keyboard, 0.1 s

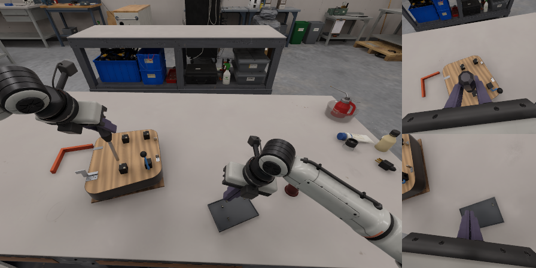R 86 519 297, -27 94 20, 95 29 -10, 2. L -291 344 423, 2 80 60, 100 0 -4, 31. Base. Camera 598, 0 66 76, 100 0 0

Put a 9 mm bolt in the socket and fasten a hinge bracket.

R> a2 r2 w2 e3 j2 x2 L> x10
